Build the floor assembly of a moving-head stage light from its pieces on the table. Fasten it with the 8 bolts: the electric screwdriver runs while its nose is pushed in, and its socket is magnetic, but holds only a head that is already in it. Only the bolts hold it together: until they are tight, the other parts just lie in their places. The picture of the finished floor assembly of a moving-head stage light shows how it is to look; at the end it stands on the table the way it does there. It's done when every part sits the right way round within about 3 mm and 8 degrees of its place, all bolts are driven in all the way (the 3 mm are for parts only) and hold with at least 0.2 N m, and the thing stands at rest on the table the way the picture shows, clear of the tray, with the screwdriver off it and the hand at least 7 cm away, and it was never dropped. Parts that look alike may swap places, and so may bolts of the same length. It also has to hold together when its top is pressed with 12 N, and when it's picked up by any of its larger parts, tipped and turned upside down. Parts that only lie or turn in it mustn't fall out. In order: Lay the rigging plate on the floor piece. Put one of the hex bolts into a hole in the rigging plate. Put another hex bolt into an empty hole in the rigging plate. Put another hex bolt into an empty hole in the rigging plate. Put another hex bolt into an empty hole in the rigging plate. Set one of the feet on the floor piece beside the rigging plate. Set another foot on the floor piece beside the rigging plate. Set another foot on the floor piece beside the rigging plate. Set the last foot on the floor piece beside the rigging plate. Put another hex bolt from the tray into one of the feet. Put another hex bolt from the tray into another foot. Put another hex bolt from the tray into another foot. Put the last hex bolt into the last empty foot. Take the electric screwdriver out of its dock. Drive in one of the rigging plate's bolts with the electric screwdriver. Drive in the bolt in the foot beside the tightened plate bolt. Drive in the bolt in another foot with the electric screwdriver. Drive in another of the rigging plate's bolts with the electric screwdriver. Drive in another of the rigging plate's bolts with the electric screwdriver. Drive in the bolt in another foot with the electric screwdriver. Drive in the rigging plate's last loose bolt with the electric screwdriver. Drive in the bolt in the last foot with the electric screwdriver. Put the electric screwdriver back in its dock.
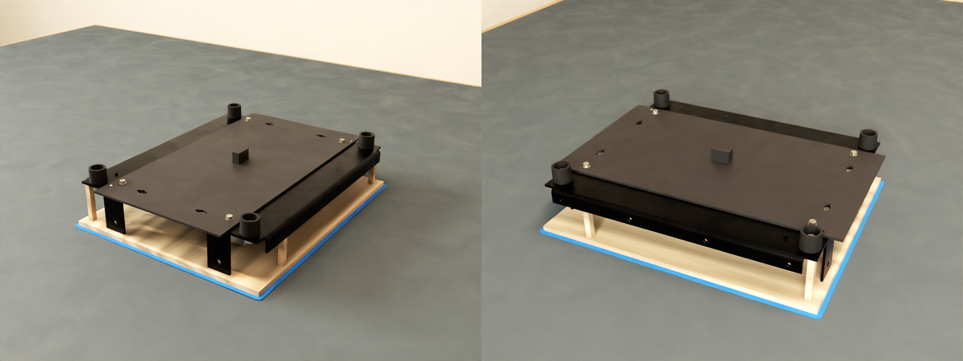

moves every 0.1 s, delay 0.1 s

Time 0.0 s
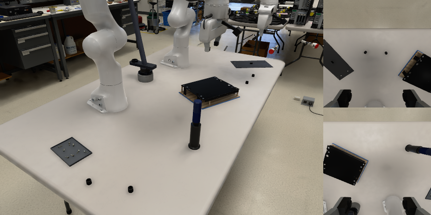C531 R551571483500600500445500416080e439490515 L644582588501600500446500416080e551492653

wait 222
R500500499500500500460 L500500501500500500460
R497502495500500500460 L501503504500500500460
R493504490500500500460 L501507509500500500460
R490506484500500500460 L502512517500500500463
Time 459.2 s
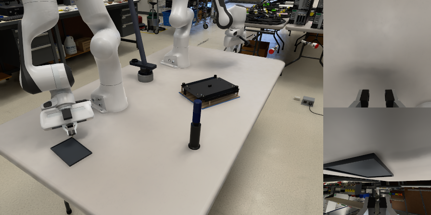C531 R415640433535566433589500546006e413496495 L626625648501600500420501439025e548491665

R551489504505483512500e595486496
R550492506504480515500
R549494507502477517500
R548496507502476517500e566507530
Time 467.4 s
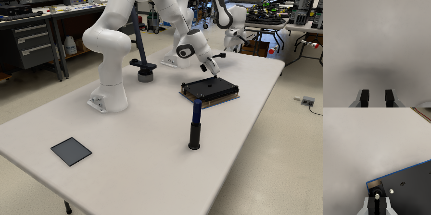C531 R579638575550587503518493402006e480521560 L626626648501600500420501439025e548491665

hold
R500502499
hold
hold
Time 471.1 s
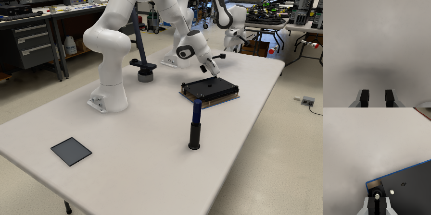C531 R579639575550587503518493402006e481521560 L626626648501600500420501439025e548491665

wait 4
R500500500500500500515
R500500500500500500507
hold
hold
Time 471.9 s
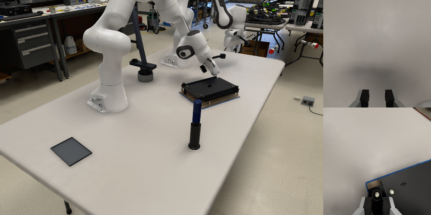C531 R579639575550587503518493402021e481521560 L626626648501600500420501439025e548491665

hold
hold
hold
hold
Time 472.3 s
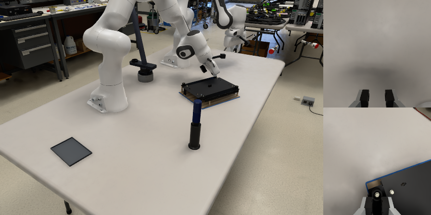C531 R579639575550587503518493402013e481521560 L626626648501600500420501439025e548491665

hold
hold
hold
hold
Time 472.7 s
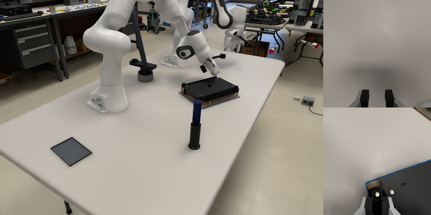C531 R579639575550587503518493402013e481521560 L626626648501600500420501439025e548491665

hold
hold
hold
hold
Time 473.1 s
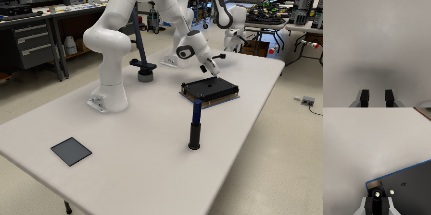C531 R579639575550587503518493402013e481521560 L626626648501600500420501439025e548491665

hold
hold
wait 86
R500497500
R500490500
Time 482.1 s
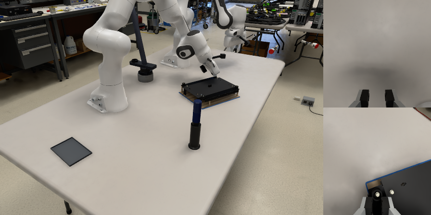C531 R579639575550587503518493402013e481521560 L626626648501600500420501439025e548491665

R499482498
R498477495501500501500
R497472488503499502533e485478487
R494466478506498504500
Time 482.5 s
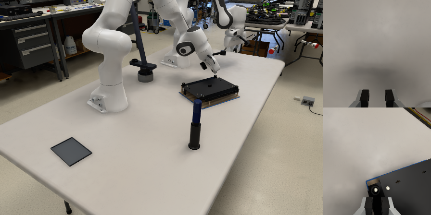C531 R579632573549587504519494402013e475515558 L626626648501600500420501439025e548491665

R491464468509498505500
R488467459511498507500
R485473455512497509500
R484477451512496510500
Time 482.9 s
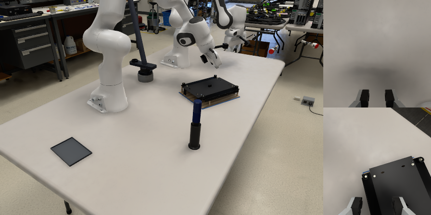C531 R574617560542589518522509403046e470501537 L626626648501600500420501439025e548491665

R483481450511496509500
R483484449510497509500
R483487450508498509500
R483489449507498508500
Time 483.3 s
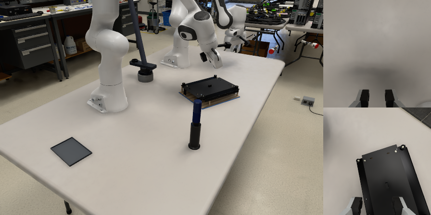C531 R567610539531589533525526407046e462494520 L626626648501600500420501439025e548491665

R482491448505498507500
R483492447504498507500
R484493447502498507500
R485495447501499507500
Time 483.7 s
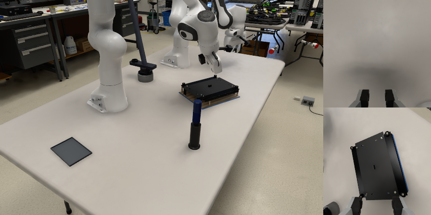C531 R560606518521589541525535410046e455492510 L626626648501600500420501439025e548491665

R485495447499499506500
R484496446498499506500
R484495446496499506500
R483495447495499505500
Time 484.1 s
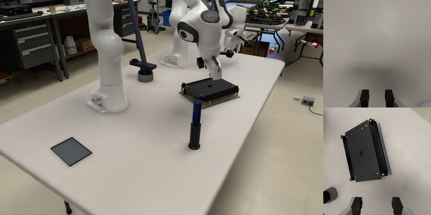C531 R553604496513591540523536410046e452492505 L626626648501600500420501439025e548491665

R484494448493499505500e493500489
R484494447492500505500
R484494447491500504500
R484495446489500503500
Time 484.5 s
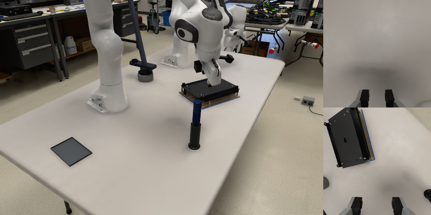C531 R546602474506595531522529407046e449492501 L626626648501600500420501439025e548491665

R484497447487500503500
R484497447486500504500
R484496447486500503500
R484495448487500502500
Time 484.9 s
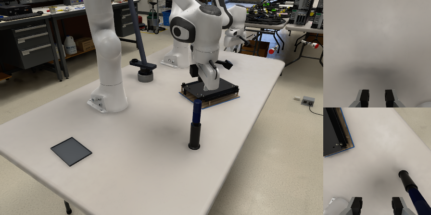C531 R538600452502599514521513403046e448492499 L626626648501600500420501439025e548491665

R486498454489500501500
R489501462493500501500
R493505473496500501500
R496510483497500500500
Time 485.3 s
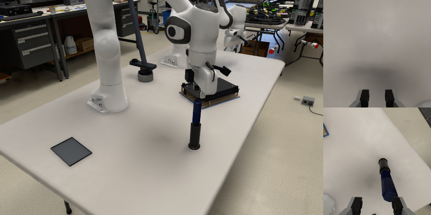C531 R532599434500600502521502402046e451492499 L626625648501600500421501439025e548491665

R499510493
R500506497
hold
hold
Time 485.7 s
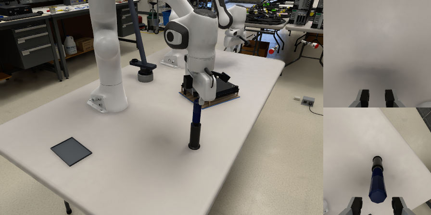C531 R532602431500600500522500402046e455493500 L626626648501600500420501439025e548491665

hold
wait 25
R500500500500499500500
R500502500500494500500
R500504500500488500500
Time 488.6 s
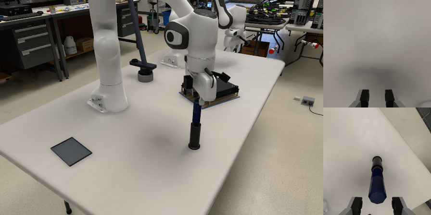C531 R532603431500600500525500403046e455493500 L626626648501600500420501439025e548491665

R500508499500484501500
R500511499500483500500
R500515500500484500500
R500516500500485500500
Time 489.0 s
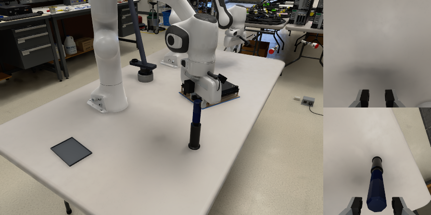C531 R532607430500600500547500412046e459494501 L626625648501600500420501439025e548491665

R500515500500490500500
R499513499
R499510499e512503504
R500506500
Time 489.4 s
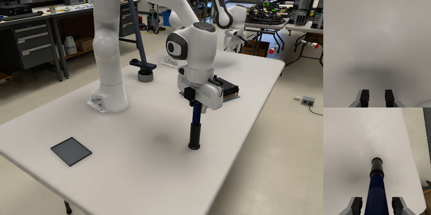C531 R532613430500600500555500416046e465495502 L626625648501600500420501439025e548491665

hold
hold
R500500500500500500460
R500500500500500500460
R500500500500500500460
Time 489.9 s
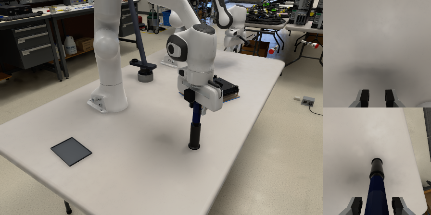C531 R532613430500600500555500416045e466496502 L626626648501600500420501439025e548491665

R500500500500500500462
hold
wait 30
R500498500
R500493500
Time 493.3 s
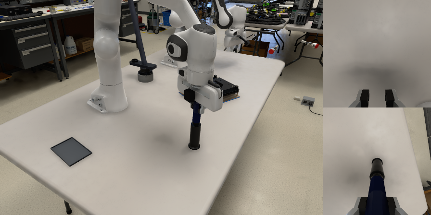C531 R532613430500600500555500416029e465496502 L626626648501600500420501439025e548491665

R501485500
R502475501
R501468501
R500460501
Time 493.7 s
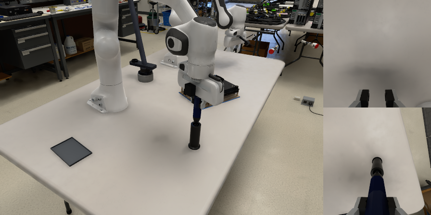C531 R532604431500600500555500416029e457493500 L626626648501600500420501439025e548491665

R499456501
R499456500
R499462501
R500472506
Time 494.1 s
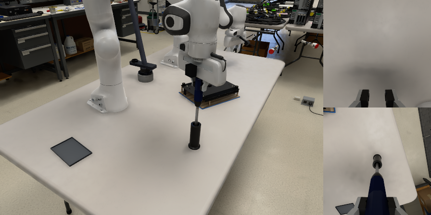C531 R531587431500600500555500416029e442492497 L626626648501600500421501439025e548491665

R501481516
R501491528
R502497539
R502501548
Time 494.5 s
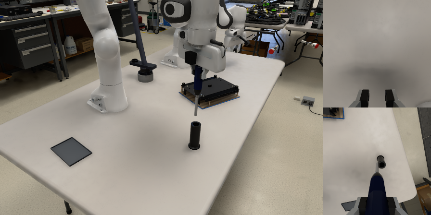C531 R532582442500600499554500416029e433492497 L626626648501600500420501439025e548491665

R501501553e476503498
R501501554
R501500554
R500501553
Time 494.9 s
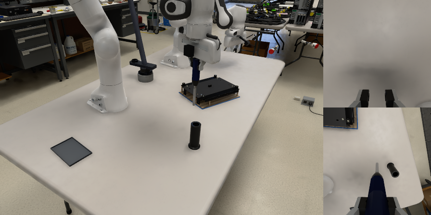C531 R533583464500600499555499416029e424493497 L626626648501600500420501439025e548491665

R500501552
R501502553
R503501553
R503501553
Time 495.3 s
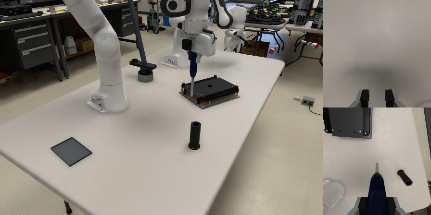C531 R533584486500600499555499416029e421493498 L626626648501600500420501439025e548491665

R503500553e501500499
R502500553
R502501554
R501502554
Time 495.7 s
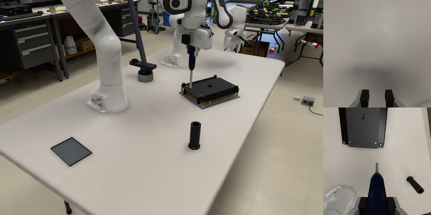C531 R534584508500600499554499416029e422493499 L626625648501600500420501439025e548491665

R501502553
R502501552
R502502551
R501505545
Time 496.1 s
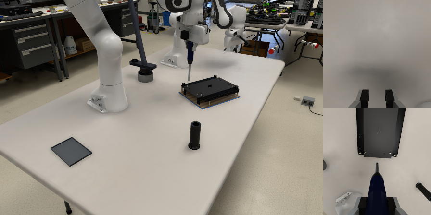C531 R535585530500600499554499416029e426491502 L626626648501600500420501439025e548491665

R501508536
R501509524
R501510514
R501510508
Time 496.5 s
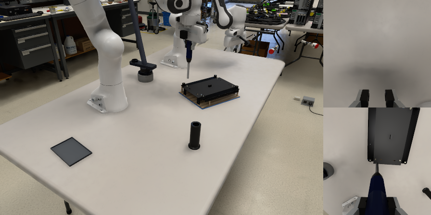C531 R535589541500600499555500416029e431491505 L626625648501600500420501439025e548491665

R500509504
hold
hold
hold
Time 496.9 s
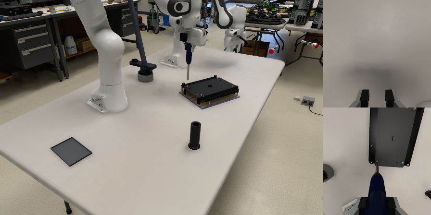C531 R535592542500600500555500416029e433490506 L626626648501600500420501439025e548491665

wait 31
R500500500
R500502500
R500506500
R499509500
R499511500
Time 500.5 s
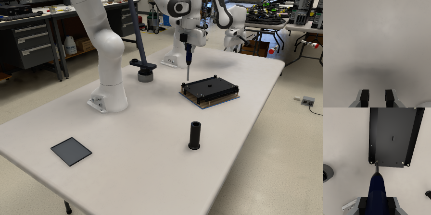C531 R535593542500600500555500416029e434490506 L626626648501600500420501439025e548491665

R499510500
R500509500
R500506500
R500504500
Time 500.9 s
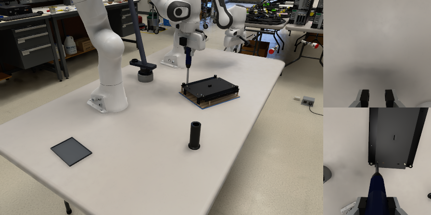C531 R535598542500600500555500416029e436490508 L626626648501600500420501439025e548491665

R500502500
hold
hold
hold
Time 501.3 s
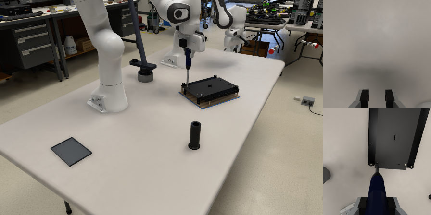C531 R535599542500600500555500416029e436490508 L626626648501600500420501439025e548491665

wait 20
R500500500
R500501499
R500502499
R500501500
R500501501
hold
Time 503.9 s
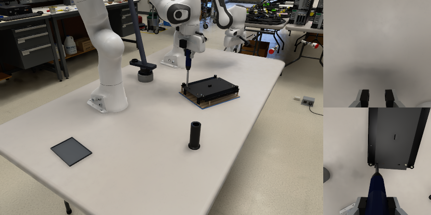C531 R535600542500600500555500416029e437490508 L626626648501600500420501439025e548491665

R500500500
R500500500
R501501500
R501501500
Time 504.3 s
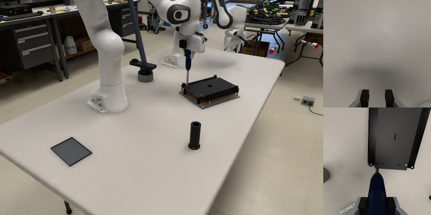C531 R535600542500600500555500416029e437490508 L626626648501600500420501439025e548491665

hold
hold
hold
hold
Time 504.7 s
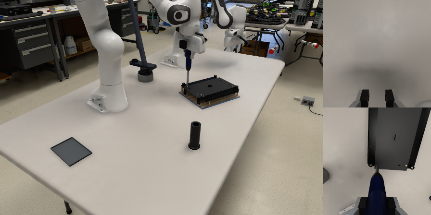C531 R535601542500600500555500416029e438490508 L626626648501600500420501439025e548491665

Re498500506
hold
hold
hold
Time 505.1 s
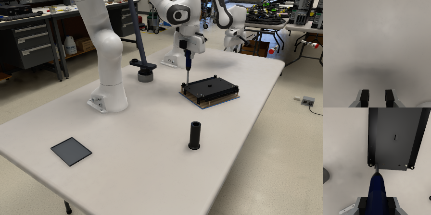C531 R535601542500600500555500416029e437490510 L626626648501600500420501439025e548491665

hold
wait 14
R500501500
R500503500
R500505500
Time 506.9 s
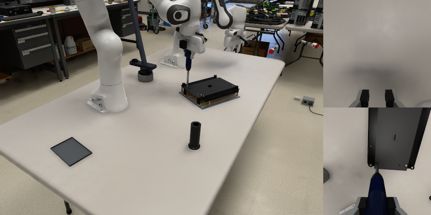C531 R535601542500600500555500416029e437490510 L626626648501600500420501439025e548491665

hold
hold
R499503500
R499504500
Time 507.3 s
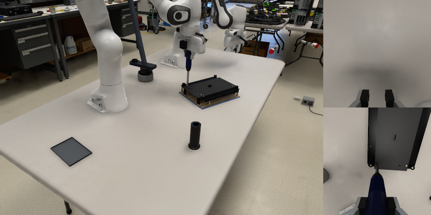C531 R535601542500600500555500416029e438490510 L626626648501600500420501439025e548491665

hold
hold
hold
R499504500
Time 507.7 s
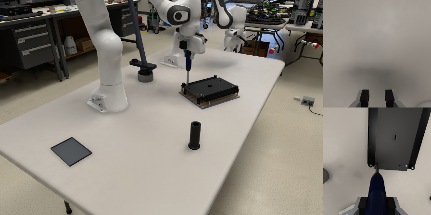C531 R535601542500600500555500416029e438490510 L626626648501600500420501439025e548491665

hold
hold
hold
R500504500
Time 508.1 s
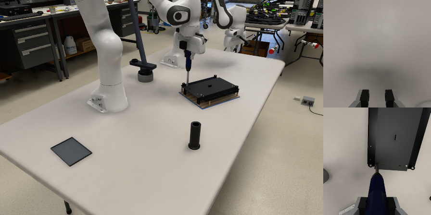C531 R535601542500600499555500416029e438490510 L626626648501600500420501439025e548491665

hold
hold
R499504499
hold
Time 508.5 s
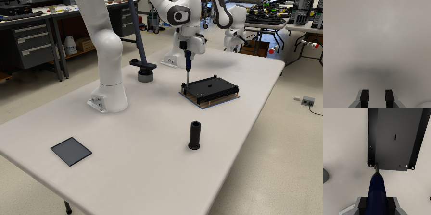C531 R535602542500600500555500416029e438490510 L626626648501600500420501439025e548491665

hold
hold
hold
R499504500
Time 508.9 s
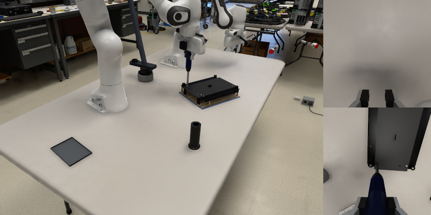C531 R535602542500600500555500416029e438490510 L626626648501600500420501439025e548491665

hold
hold
hold
R500504500
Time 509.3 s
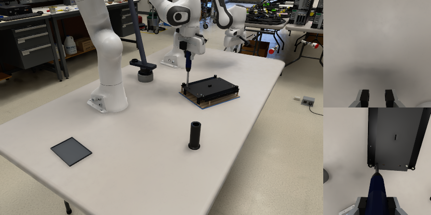C531 R535602542500600500555500416029e438490510 L626626648501600500420501439025e548491665

hold
R499504500
hold
hold
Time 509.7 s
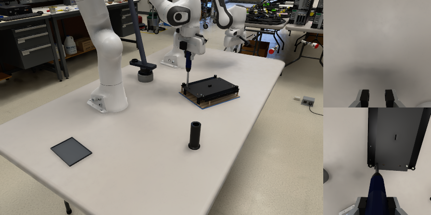C531 R535602542500600500555500416029e438490510 L626625648501600500420501439025e548491665

hold
R500504500
hold
hold
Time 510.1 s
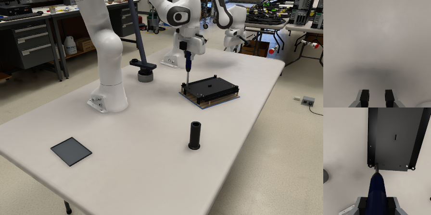C531 R535602542500600500555500416029e439490511 L626626648501600500420501439025e548491665

hold
R499504500
hold
hold
